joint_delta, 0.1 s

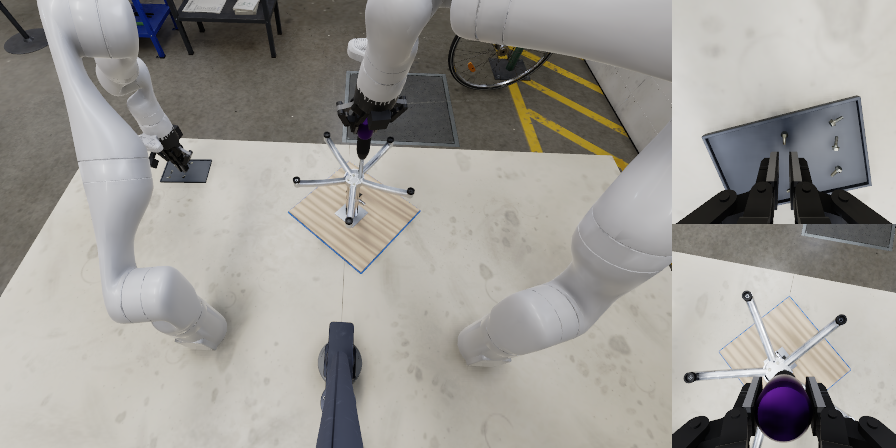R joints 20 11 -33 92 22 63 133, 423 -31 1110, 35 9 -93, 20 -98 -2, 36. L joints -8 48 24 89 -24 48 -126, 547 530 807, 0 0 -100, 22 98 0, 9. Camera -93 4 1570, 51 3 -86, 6 -100 0

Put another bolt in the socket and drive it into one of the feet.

R501501500503502497498491 L500500500500500500500501
